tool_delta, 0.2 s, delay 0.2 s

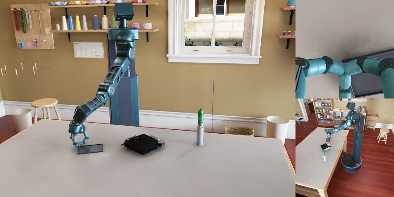R -438 776 1518, 0 100 0, 82 0 -57, 0, tips 0 -8 135, 7 4 135, -8 5 135. Base. Camera 1548, -1 30 95, 100 3 0

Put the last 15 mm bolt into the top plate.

R500501498500500500499t500502498i498498498m503498498 B500500500
